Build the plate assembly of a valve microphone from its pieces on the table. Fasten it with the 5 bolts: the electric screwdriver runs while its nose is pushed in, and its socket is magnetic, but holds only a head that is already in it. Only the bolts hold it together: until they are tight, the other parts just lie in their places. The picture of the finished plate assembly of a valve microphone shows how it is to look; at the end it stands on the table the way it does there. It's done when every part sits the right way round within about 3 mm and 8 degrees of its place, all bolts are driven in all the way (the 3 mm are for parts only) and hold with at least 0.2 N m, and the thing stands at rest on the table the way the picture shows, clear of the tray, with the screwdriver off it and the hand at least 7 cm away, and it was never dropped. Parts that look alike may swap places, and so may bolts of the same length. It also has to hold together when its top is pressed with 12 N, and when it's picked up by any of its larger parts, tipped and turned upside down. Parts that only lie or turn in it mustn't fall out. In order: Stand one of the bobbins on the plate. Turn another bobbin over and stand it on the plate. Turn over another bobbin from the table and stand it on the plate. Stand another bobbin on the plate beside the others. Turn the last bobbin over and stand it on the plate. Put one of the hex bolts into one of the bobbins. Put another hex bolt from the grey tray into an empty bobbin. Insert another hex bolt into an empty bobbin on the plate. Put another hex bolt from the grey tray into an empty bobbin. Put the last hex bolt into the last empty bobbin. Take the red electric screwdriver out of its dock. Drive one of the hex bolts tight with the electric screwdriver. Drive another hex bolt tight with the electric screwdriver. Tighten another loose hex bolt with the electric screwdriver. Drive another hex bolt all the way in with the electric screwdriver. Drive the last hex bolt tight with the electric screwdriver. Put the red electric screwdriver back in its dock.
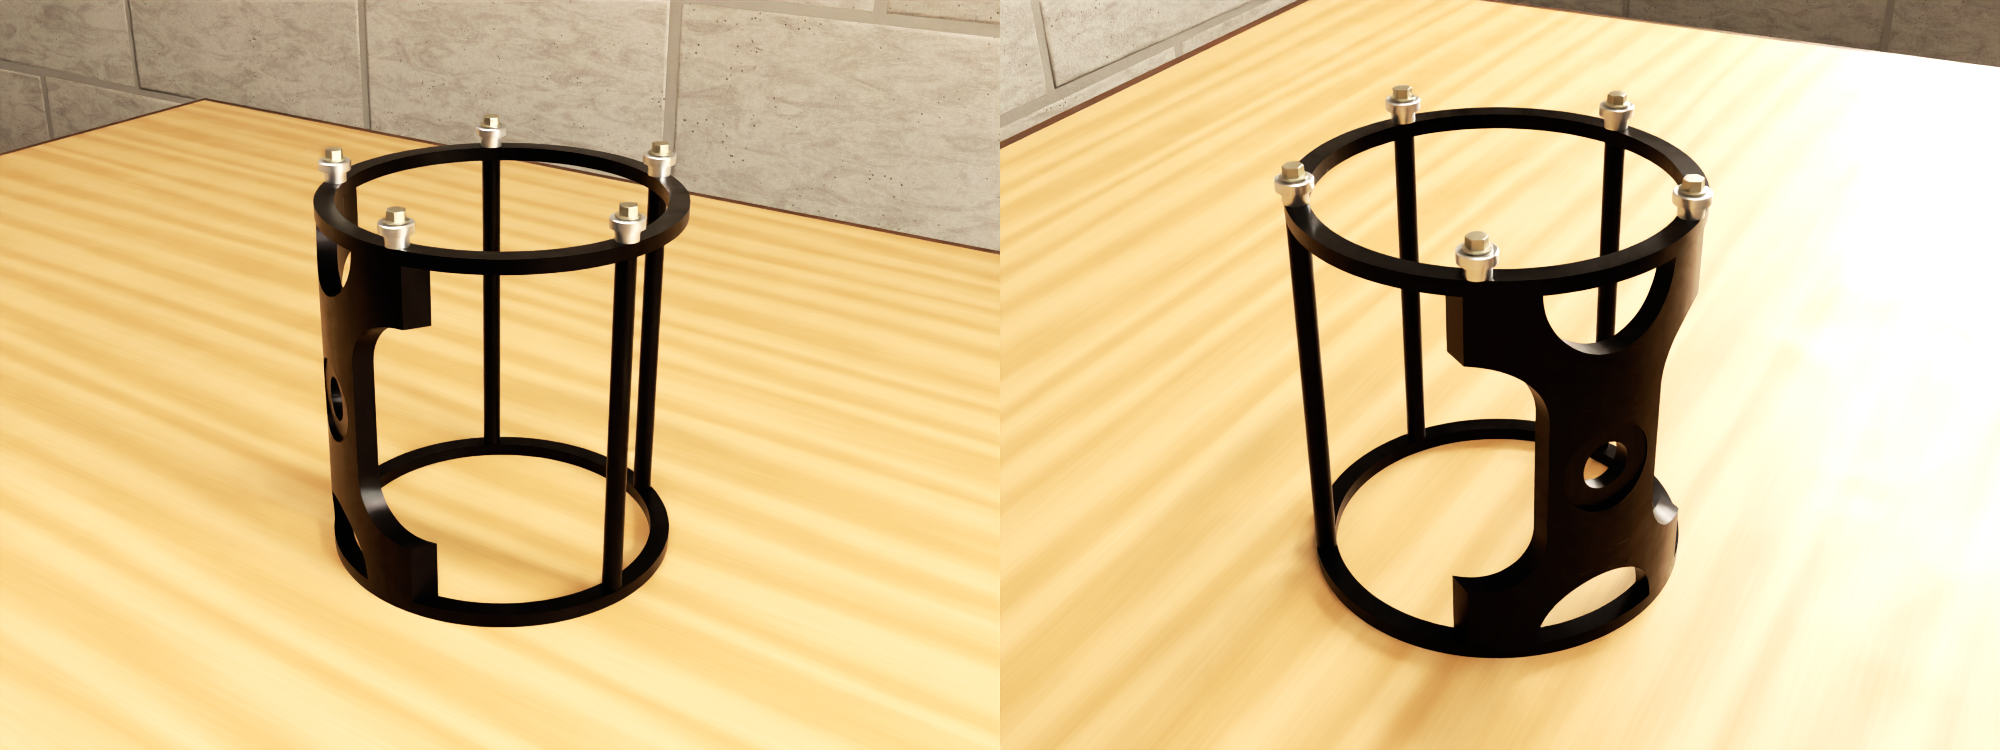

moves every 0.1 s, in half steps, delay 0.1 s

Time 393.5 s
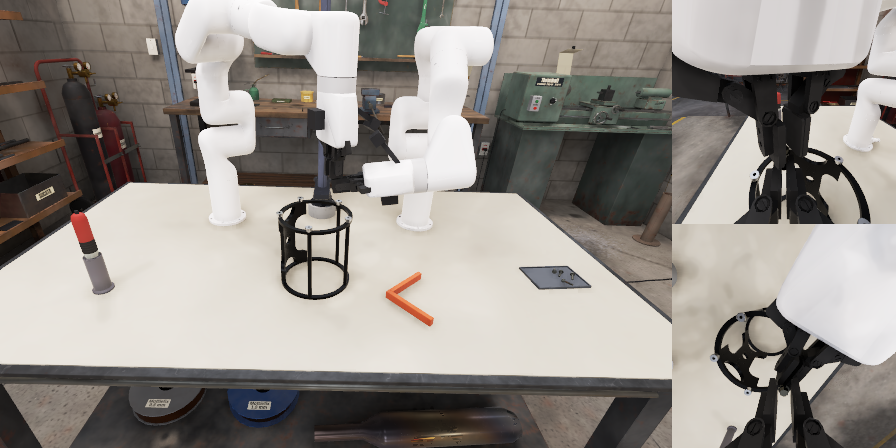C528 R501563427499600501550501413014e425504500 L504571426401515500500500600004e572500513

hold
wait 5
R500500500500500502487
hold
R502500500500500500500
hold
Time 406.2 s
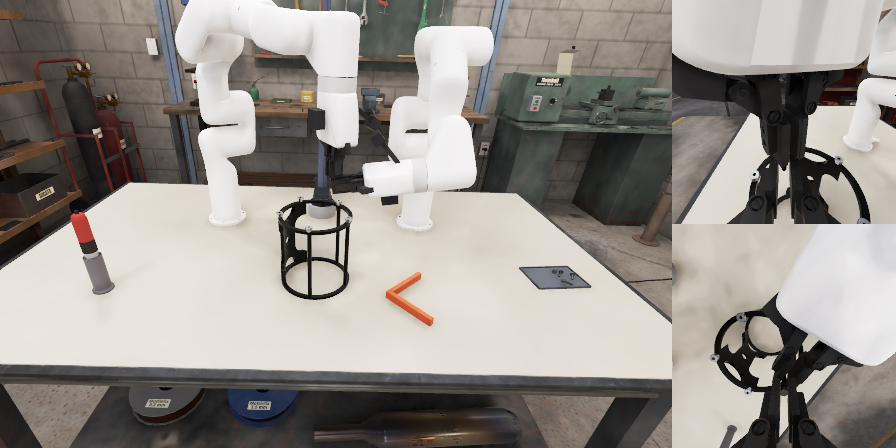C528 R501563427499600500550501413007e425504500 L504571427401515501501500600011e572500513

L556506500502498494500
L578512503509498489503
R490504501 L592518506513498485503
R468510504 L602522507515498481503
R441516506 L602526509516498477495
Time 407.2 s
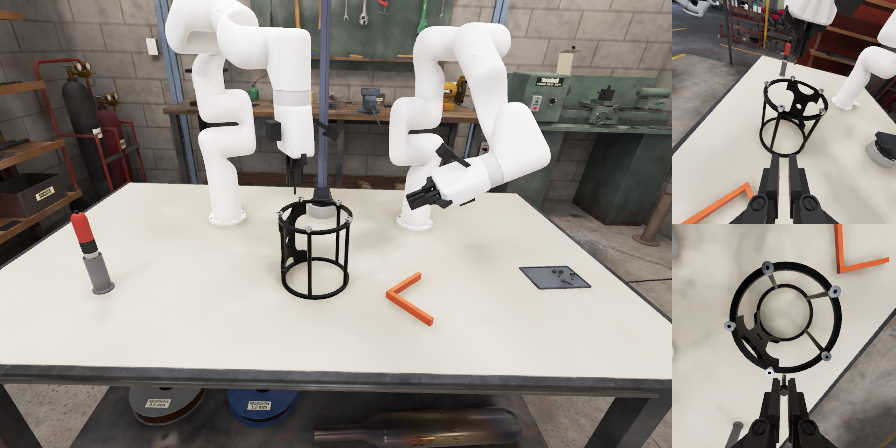C528 R477571430499600500550500413007e414500514 L550582430411546499488478597010e575500517

R459542507 L602530509520490469500
R482536503 L600528507518488469500
R494526502 L600528507518486469500
L598528505516486469500
R500502500 L598530505516484467500
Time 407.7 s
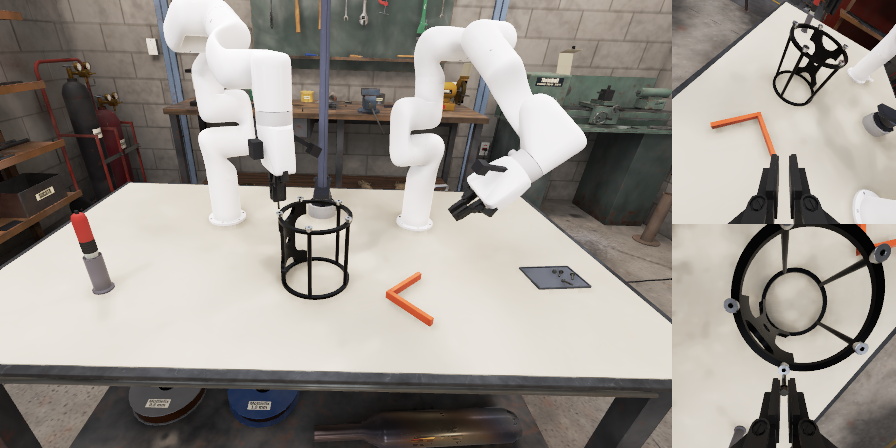C528 R470580431499600500550501413007e411500519 L578589432427569500469468589010e577500516

L600532505516482467500
L600530505514482467500
L598532507514482469500
L598530507512482469500
L598530507510480467500
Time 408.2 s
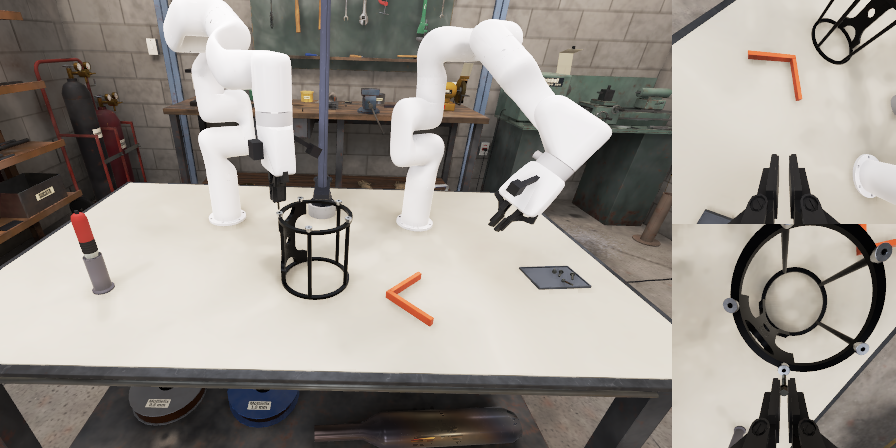C528 R470580431499600500550501413007e411500519 L605598434450586500445468577010e579500513

L596530505508480468500
L598532505508480470500
L602532505506480470500
L602532505506480470500
L602534507504480472500
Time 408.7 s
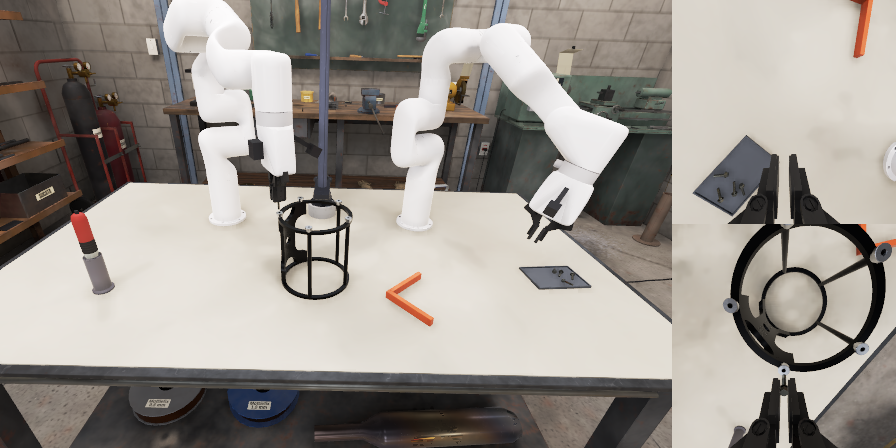C528 R470580431499600500550500413007e411500519 L632606436475597500425481563010e582501509

L600534509502482474500
L598534507502484476500
L594536504502486478500
L582536504501488482500e534514472
L566534503499492488500
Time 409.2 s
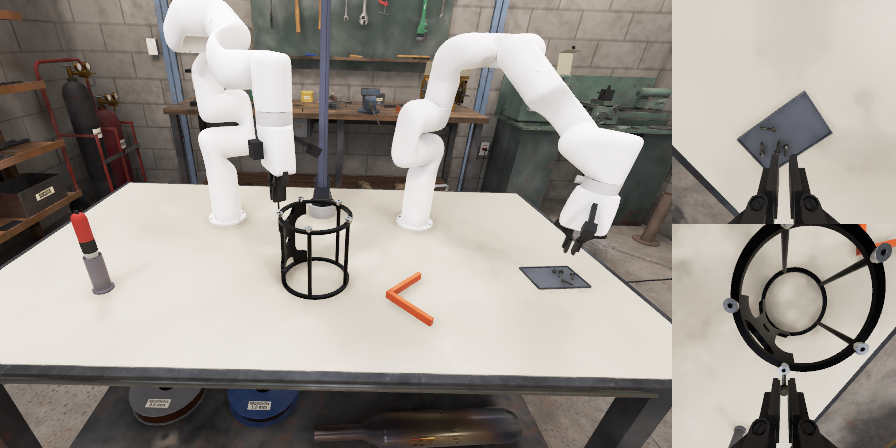C528 R470580431499600500550500413007e411500519 L658616438495600501413496550010e590504500

L546532503499496492500
L524530502
L508524499
L500514500
hold
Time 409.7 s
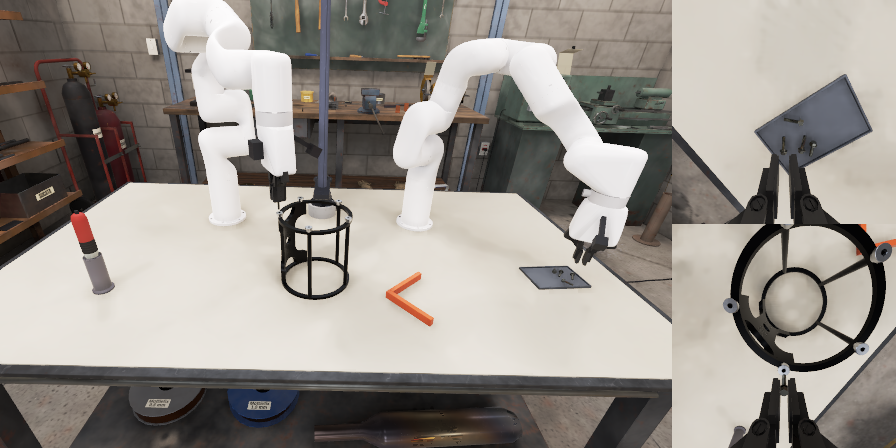C528 R470580431499600500550501413007e411500519 L667623438500600500412500547010e596507495

hold
hold
hold
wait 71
R502506500
R502510502
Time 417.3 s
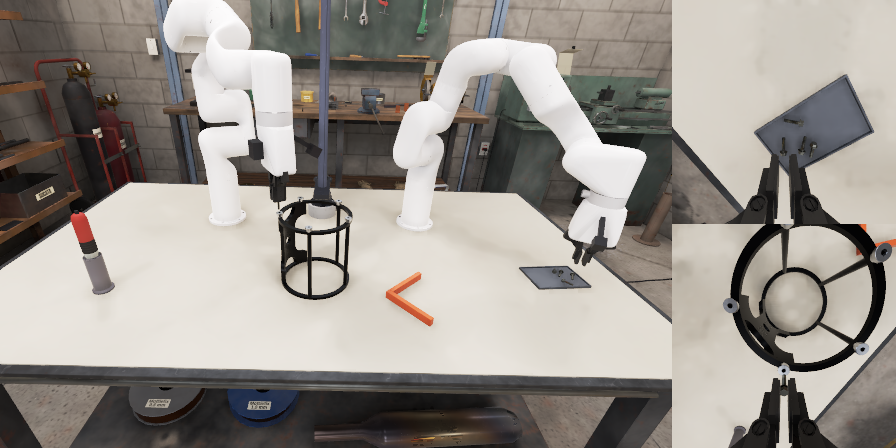C528 R470580431499600500550500413007e411500519 L666623439500600500412500547010e596507495

R500512502
R500508500
R500508500
R500506500
R500504500
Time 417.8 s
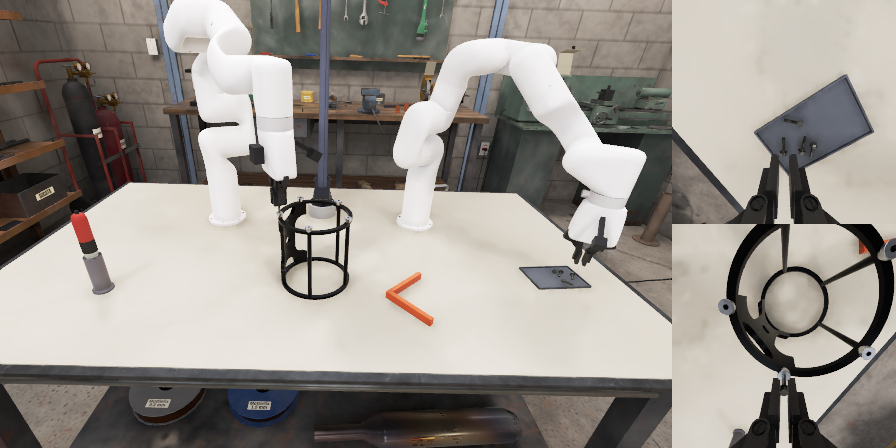C528 R470583431499600500550501413007e412500518 L666623438500600500412500547010e596507495

R500504500
R500506500
R500504500
R502506500
R502506500
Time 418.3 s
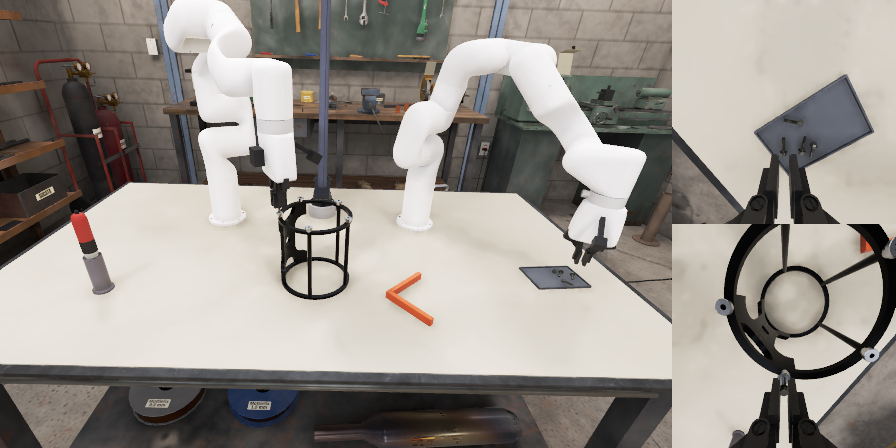C528 R470584431499600500550501413007e412500518 L666623439500600500412500547010e596507495

R502508500
R502506500
R500506500
R500506498
R500508500
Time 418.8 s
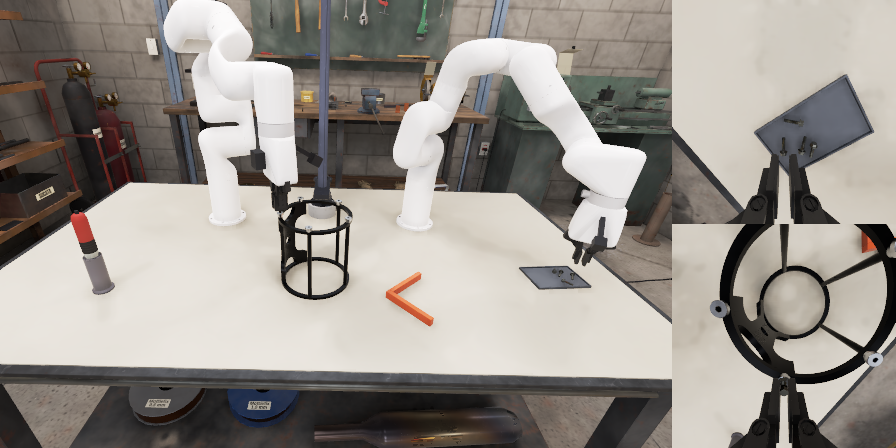C528 R470586431499600500550501413007e412500517 L666623438500600500412500547010e596507495

R500508500
R500500500
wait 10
R500498500
R500496500
R500494500
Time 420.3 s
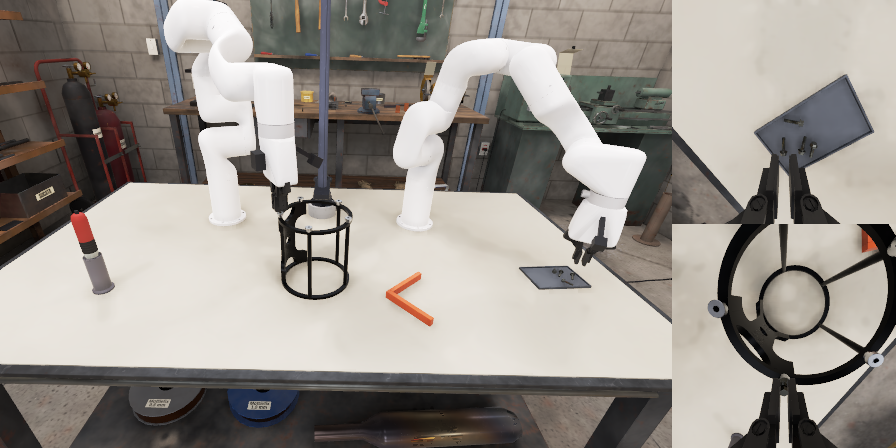C528 R470586431499600500550501413007e412500517 L666623438500600500412500547010e596507495

R498496502
R498500502
R498504500
R498506500
R500506500
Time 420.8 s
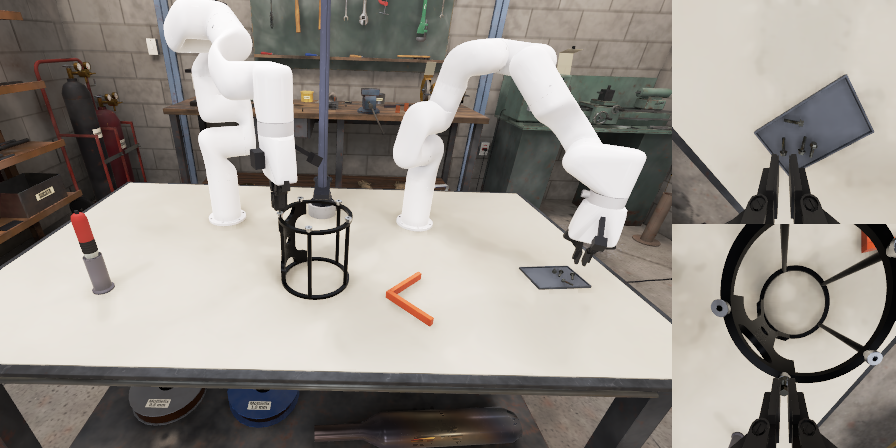C528 R470585431499600500550500413007e412500517 L666623439500600500412500547010e596507495

R500506500
R500506500
R500500500
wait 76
R500500502 L500504500
L500516500
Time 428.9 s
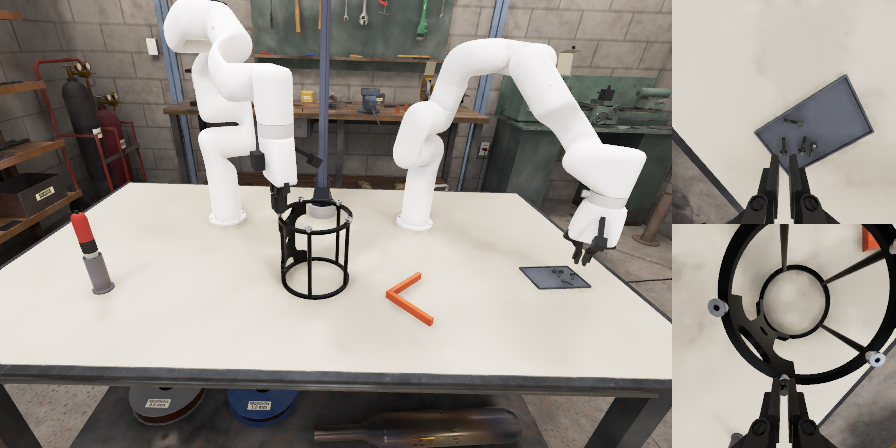C528 R470586431499600500550501413007e412500517 L666623439500600500412500547010e596507495

L500532500
L500542500500502500500
L500542500
L500540500
L500534498
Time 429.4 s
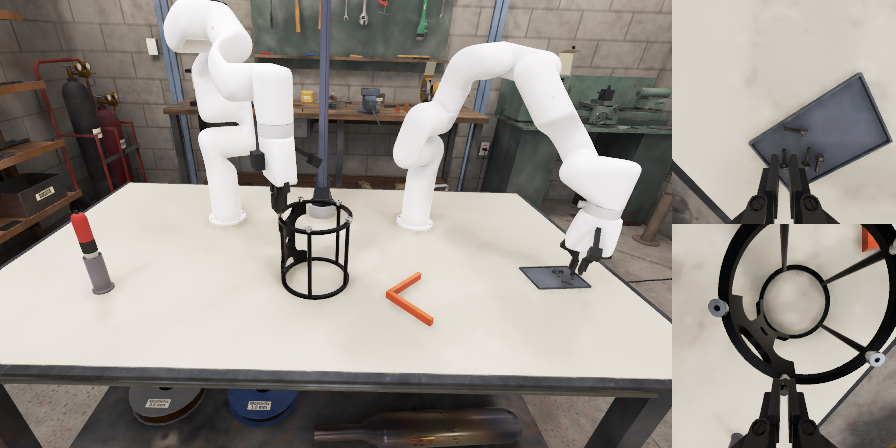C528 R470586431499600500550500413007e412500517 L666632438500600500412500548010e599510491

L500524500
L500516500
hold
hold
L498502500
